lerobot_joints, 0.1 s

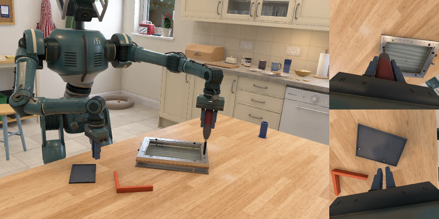R joints 51 14 -63 82 -131 96 135, 479 -44 66, 3 0 -100, -98 -19 -3, 10. L joints 85 35 -82 40 84 -90 -36, 613 389 198, -1 0 -100, -64 -77 1, 35. Torso joints 416. Base. Camera 1623 -395 614, -84 47 -28, 47 88 7
{"right_j1.pos": 51.4, "right_j2.pos": 13.9, "right_j3.pos": -63.4, "right_j4.pos": 81.9, "right_j5.pos": -130.7, "right_j6.pos": 96.3, "right_j7.pos": 135.5, "right_grip.pos": 9, "left_j1.pos": 84.6, "left_j2.pos": 35.3, "left_j3.pos": -81.9, "left_j4.pos": 39.9, "left_j5.pos": 83.6, "left_j6.pos": -90.3, "left_j7.pos": -35.6, "left_grip.pos": 32, "t1.pos": 416.1, "forward.pos": 0.0, "left.pos": 0.0, "turn_left.pos": 0.0}

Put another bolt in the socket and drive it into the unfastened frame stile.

{"right_j1.pos": 50.3, "right_j2.pos": 12.9, "right_j3.pos": -62.9, "right_j4.pos": 79.0, "right_j5.pos": -131.1, "right_j6.pos": 95.7, "right_j7.pos": 138.7, "right_grip.pos": 9, "left_j1.pos": 84.8, "left_j2.pos": 35.4, "left_j3.pos": -81.8, "left_j4.pos": 40.1, "left_j5.pos": 83.6, "left_j6.pos": -90.4, "left_j7.pos": -35.5, "left_grip.pos": 1, "t1.pos": 416.2, "forward.pos": 0.0, "left.pos": 0.0, "turn_left.pos": 0.0}
